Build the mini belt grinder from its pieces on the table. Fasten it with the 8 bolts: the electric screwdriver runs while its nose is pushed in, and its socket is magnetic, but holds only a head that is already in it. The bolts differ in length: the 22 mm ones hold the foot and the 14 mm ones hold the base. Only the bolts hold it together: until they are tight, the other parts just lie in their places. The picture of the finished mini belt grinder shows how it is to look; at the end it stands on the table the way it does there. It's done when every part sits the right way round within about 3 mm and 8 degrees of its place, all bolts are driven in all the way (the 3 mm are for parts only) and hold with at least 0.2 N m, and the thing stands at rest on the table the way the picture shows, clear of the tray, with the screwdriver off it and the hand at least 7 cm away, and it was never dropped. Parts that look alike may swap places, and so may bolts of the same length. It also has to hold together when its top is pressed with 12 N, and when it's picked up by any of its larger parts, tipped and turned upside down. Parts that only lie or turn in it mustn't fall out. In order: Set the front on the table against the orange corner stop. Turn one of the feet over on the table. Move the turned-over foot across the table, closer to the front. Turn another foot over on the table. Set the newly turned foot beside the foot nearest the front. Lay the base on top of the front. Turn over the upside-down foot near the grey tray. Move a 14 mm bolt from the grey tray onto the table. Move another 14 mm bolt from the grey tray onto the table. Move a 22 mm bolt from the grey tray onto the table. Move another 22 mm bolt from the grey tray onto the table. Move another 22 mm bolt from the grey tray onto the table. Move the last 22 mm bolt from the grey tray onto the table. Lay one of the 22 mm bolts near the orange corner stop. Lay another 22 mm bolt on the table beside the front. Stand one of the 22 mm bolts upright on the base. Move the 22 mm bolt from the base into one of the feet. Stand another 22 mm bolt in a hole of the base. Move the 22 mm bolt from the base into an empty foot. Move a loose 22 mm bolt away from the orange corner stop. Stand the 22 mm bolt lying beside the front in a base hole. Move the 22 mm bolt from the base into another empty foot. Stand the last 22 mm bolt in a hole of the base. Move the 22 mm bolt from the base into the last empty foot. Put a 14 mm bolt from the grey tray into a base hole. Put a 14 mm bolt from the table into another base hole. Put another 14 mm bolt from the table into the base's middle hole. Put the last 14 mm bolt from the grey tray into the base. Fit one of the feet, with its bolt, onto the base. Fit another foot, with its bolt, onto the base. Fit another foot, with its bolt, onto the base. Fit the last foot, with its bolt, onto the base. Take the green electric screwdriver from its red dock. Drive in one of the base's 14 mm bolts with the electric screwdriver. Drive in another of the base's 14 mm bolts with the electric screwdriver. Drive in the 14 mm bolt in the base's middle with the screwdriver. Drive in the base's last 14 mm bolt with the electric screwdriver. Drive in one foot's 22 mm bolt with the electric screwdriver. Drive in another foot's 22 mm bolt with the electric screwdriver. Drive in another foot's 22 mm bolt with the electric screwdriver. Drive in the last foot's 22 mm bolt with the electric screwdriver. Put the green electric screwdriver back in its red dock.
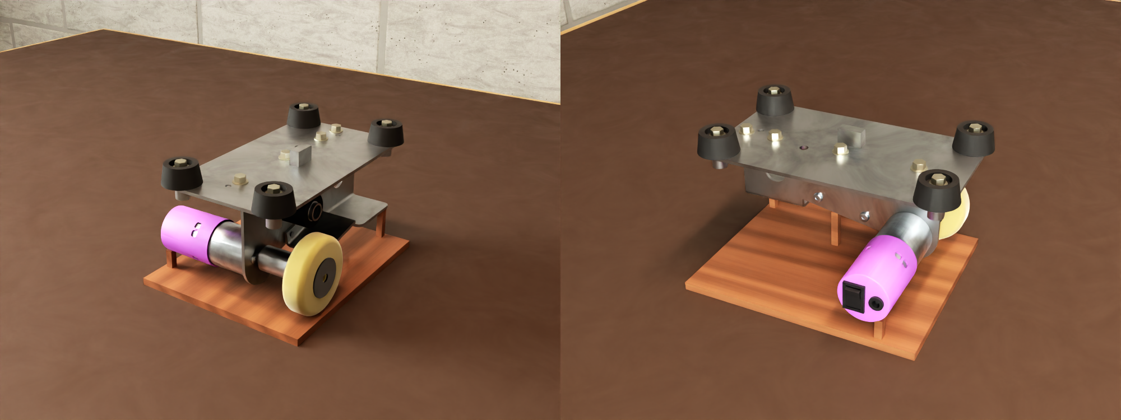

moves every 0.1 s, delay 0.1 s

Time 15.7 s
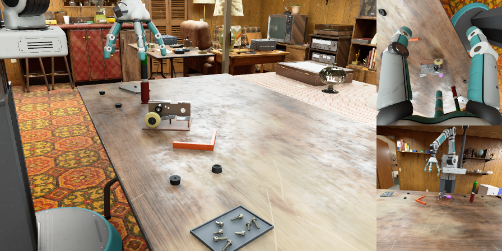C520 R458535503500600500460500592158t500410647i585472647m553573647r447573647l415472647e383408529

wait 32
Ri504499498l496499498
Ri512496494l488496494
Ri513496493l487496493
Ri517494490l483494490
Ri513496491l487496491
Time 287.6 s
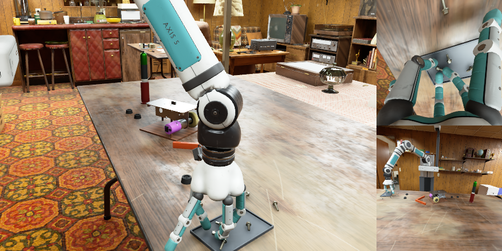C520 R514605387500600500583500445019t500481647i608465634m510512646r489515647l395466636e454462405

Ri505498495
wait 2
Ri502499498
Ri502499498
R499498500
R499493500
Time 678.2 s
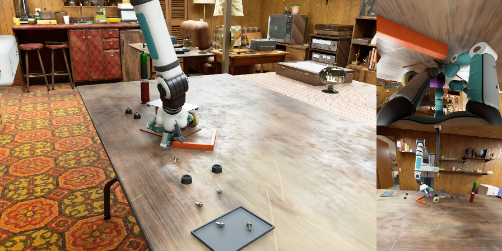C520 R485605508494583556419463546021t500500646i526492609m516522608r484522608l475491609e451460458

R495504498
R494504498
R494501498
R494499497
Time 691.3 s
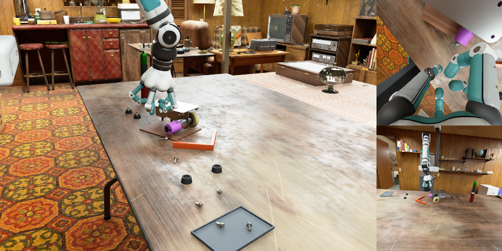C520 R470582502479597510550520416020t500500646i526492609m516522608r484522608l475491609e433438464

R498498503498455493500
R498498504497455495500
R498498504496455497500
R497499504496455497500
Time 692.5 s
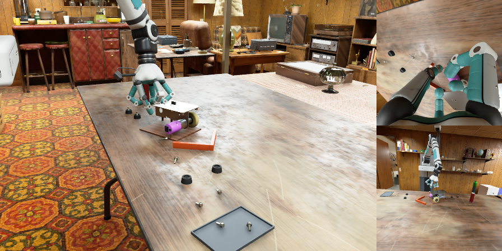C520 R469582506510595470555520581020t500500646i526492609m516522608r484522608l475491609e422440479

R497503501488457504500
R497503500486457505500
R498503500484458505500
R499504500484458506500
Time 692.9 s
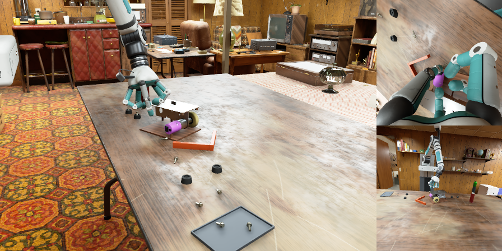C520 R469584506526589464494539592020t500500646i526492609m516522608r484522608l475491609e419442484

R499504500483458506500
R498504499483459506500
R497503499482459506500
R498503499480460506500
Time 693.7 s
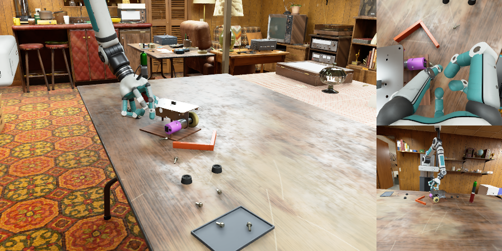C520 R468588507555576466418557495020t500500646i526492609m516522608r484522608l475491609e413446492

R498503499477462506500
R498503499476462505500
R498504499475462505500
R498504499475463505500
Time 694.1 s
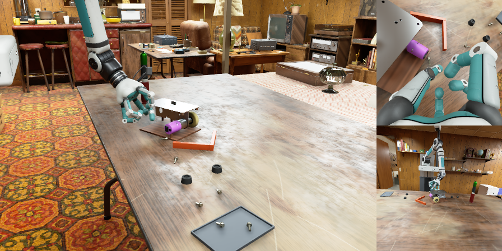C520 R468589507566570475436537433020t500500646i526492609m516522608r484522608l475491609e411448494

R499504499475463505500
R499504499474463504500
R499504499474463503500
R498504500474463502500
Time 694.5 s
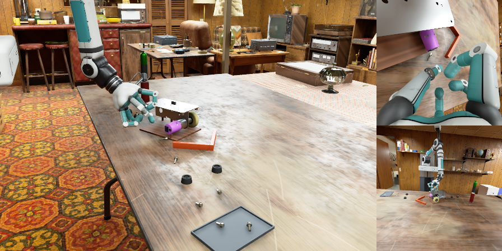C520 R468591508573567487482500402020t500500646i526492609m516522608r484522608l475491609e411450495

R498504500474463502500
R499504499473464501500
R500503499473463500500
R499504500474463500500
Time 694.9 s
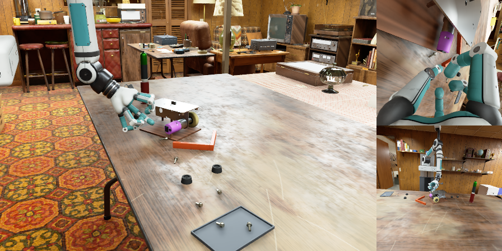C520 R468593509575566501535462414020t500500646i526492609m516522608r484522608l475491609e413451495

R499504500475463499500
R499504498475463498500
R500504498476465497500
R501505499479469497500
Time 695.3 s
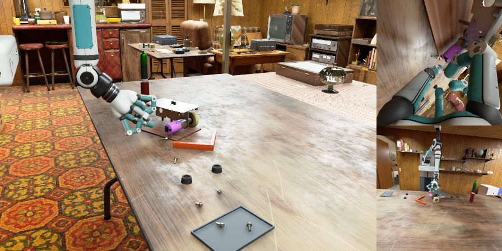C520 R467596509572568516568436465020t500500646i526492609m516522608r484522608l475491609e417451493

R505508501486478498500
R509511502493489499500
R510510501498496500500
R508506501
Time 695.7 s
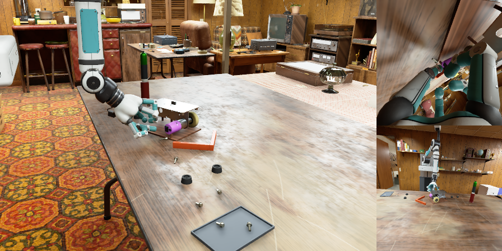C520 R470600510569569522571430496020t500500646i526492609m516522608r484522608l475491609e423454491

R506503499
R502501499500500500500
hold
hold
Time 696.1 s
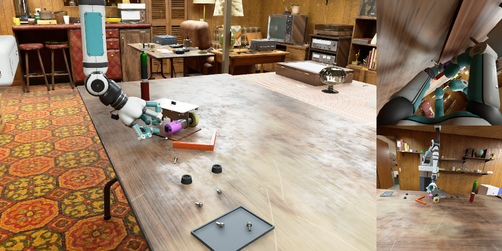C520 R472601511568569523572430497020t500500646i526492609m516522608r484522608l475491609e425456491

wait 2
R501500499
R502501500
R503502501
R503502501
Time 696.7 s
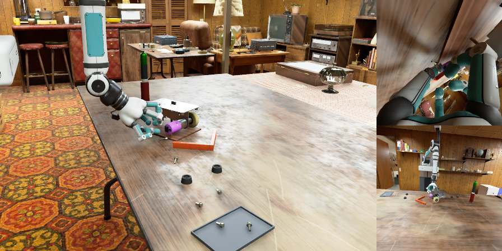C520 R473602511568569523572430497020t500500646i526492609m516522608r484522608l475491609e425457491

R503502500
R503502500
R504503500
R504502500
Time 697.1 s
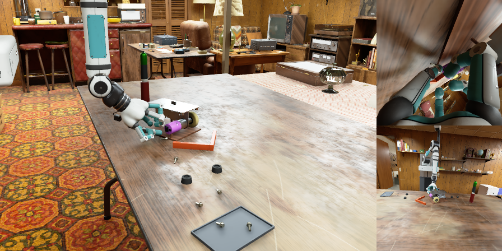C520 R474603512568569523572430497020t500500646i526492609m516522608r484522608l475491609e426458491

R503502500
R503502500
R503503500
R502503499
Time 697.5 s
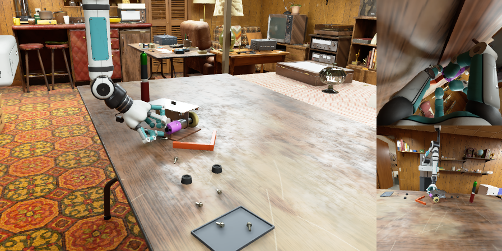C520 R476605512568569523572430497020t500500646i526492609m516522608r484522608l475491609e427460491

R502503499
R502503500
R501502500
hold
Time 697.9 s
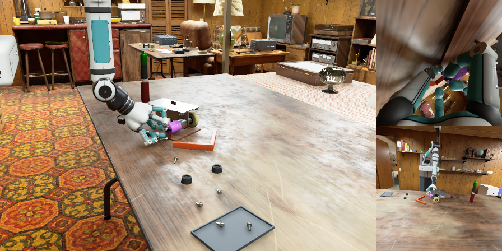C520 R477607513568569523572430497021t500500646i526492609m516522608r484522608l475491609e428461491

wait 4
R500499498
R500499496t500499501
R501499494
R501499493
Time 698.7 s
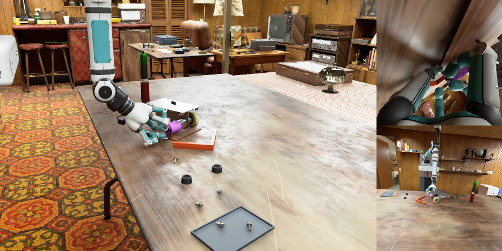C520 R477607512568569523572430497020t500500647i526492609m516522608r484522608l475491609e428462491

R501499493
R501499493500501500500
R502500493500502500500
R501499494500503500500
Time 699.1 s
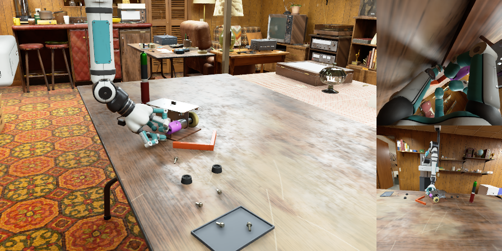C520 R478607509569569522572430496021t500499647i526492609m516522608r484522608l475491609e430462490

R501499495501503500500
R500499495501504500500
R500499494500504500500
R499499494500504500500
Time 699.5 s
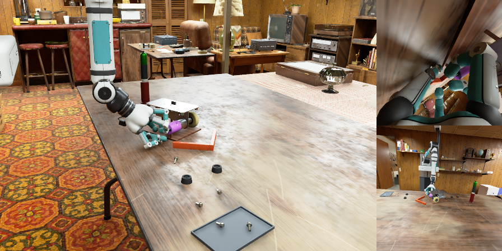C520 R478607507570569519571431492021t500499647i526492609m516522608r484522608l475491609e430462489

R499499493500505500500
R499499493500505500500
R499499494500504500500t500500499
R499499494500504499500
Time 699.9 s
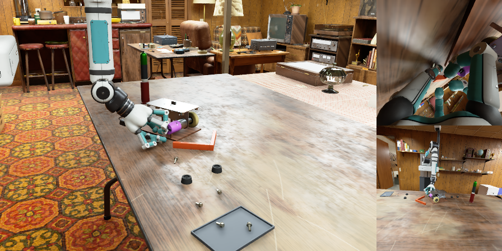C520 R478607505571569514571431487020t500500647i526492609m516522608r484522608l475491609e429462490

R500499493500505499500
R499499493500505500500
R498500494500505500500t500500501
R498500494500505500500
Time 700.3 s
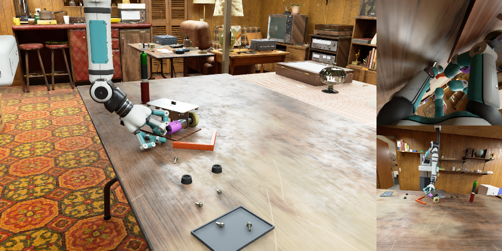C520 R478607502572569509569430482021t500501645i526492609m516522608r484522608l475491609e429462491

R498500494500505500500
R498499494500505500500t500498501
R498499494500505500500
R498499493500505500500
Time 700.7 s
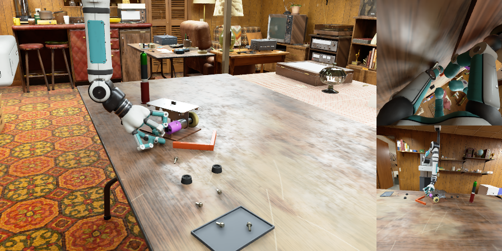C520 R477607500572569504568430477022t500502646i526492609m516522608r484522608l475491609e428462492

R500499500500499500500t500496502
hold
Rt500496502
hold
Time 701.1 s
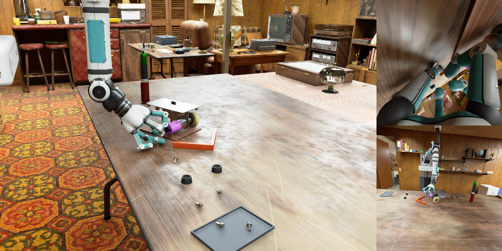C520 R477607500572569504568430477021t500500646i526492609m516522608r484522608l475491609e427461492

hold
hold
hold
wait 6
Rt500499501
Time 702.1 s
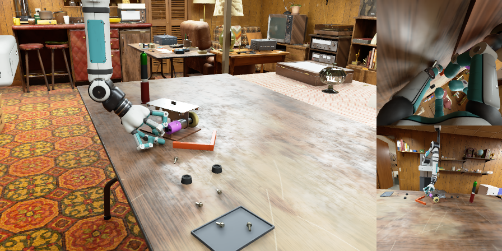C520 R477607500572569504568430477021t500500647i526492609m516522608r484522608l475491609e427461492

hold
hold
hold
Rt500498501
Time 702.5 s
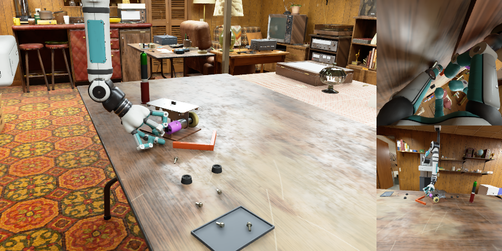C520 R477607500572569504568430477021t500500647i526492609m516522608r484522608l475491609e427461492

hold
hold
Rt500498500
hold
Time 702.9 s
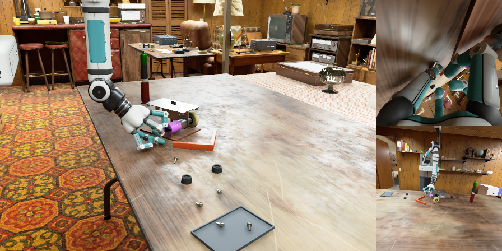C520 R477607500572569504568430477021t500499647i526492609m516522608r484522608l475491609e427461492

Rt500499500
hold
hold
hold
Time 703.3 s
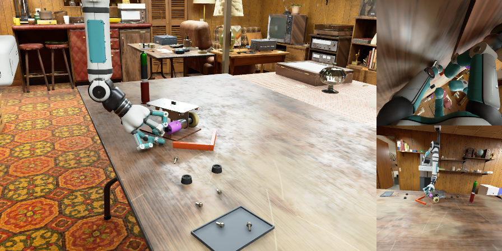C520 R477607500572569504568430477021t500500646i526492609m516522608r484522608l475491609e427461492

hold
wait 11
Rt500499501
hold
hold
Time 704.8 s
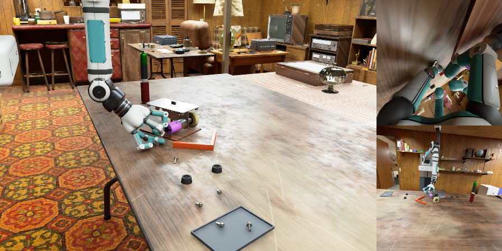C520 R477607500572569504568430477020t500500646i526492609m516522608r484522608l475491609e427461492

R500499498
R500494498
R500489498
R501486497
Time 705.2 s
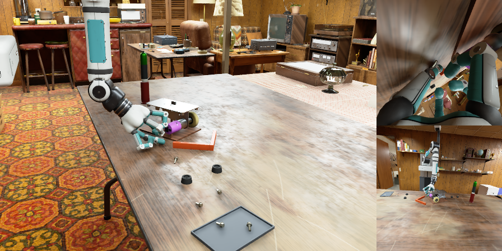C520 R477606500572569504568430477021t500499647i526492609m516522608r484522608l475491609e427461491

R502486494t500501500
R502487493
R501489493t500501499
R500492496
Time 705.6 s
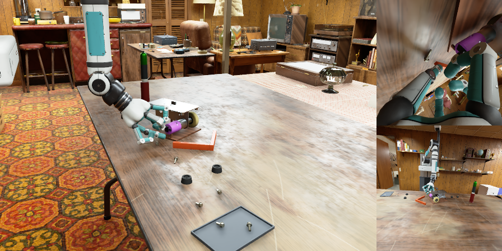C520 R478600498572569504568430477021t500500647i526492609m516522608r484522608l475491609e427455488

hold
hold
hold
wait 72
R500498499501502500500
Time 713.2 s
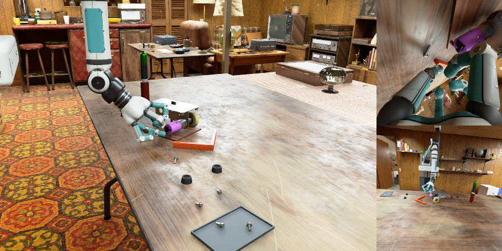C520 R478599497572569504568430477021t500500646i526492609m516522608r484522608l475491609e427454487

R500495500504507500500
R499491500507513500500
R499486500511521500500
R499482500515528499500
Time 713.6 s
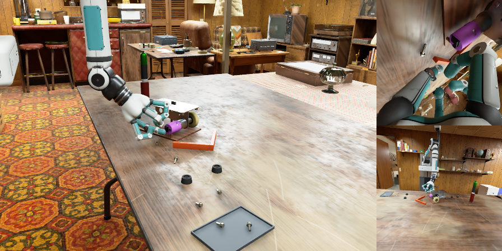C520 R478596497572569499564433463020t500500646i526492609m516522608r484522608l475491609e425452488

R500478501519534499500
R500476501522537499500
R501476500523539499500
R502477500524539500500
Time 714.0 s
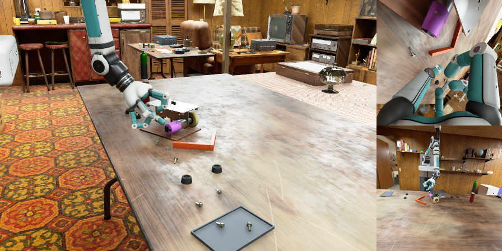C520 R478587497568571483532450420020t500500646i526492609m516522608r484522608l475491609e420445487

R502478501524538500500
R501479501524538500500
R501482501523538500500
R500487501523539500500
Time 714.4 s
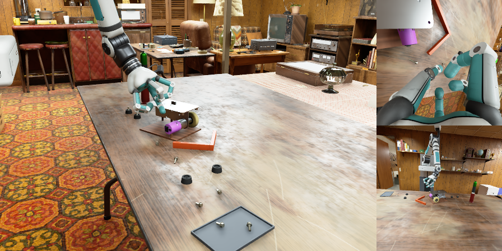C520 R478579498556579475480484403020t500500646i526492609m516522608r484522608l475491609e417437481

R500497502522539501500
R500506501520539503500
R500514500519540504500
R501517498518541503500
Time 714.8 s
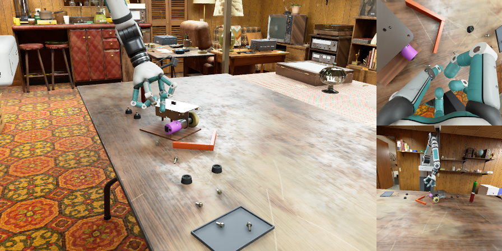C520 R478579499538589474429510430020t500500646i526492609m516522608r484522608l475491609e418435477

R501518499518541503500
R500518499517541504500
R500518499516542504500
R500519498515542504500
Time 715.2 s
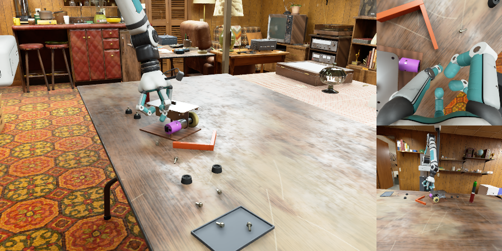C520 R478588499518596480402516488020t500500646i526492609m516522608r484522608l475491609e426440476

R500518499514542504500
R500516499512540504500
R500515499510536504500
R500513498509530503500
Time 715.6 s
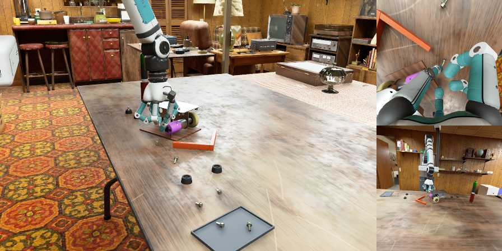C520 R478596500504600492413507549020t500500646i526492609m516522608r484522608l475491609e433445473

R500509498506522502500
R499505498504514501500
R499502499502506501500
hold
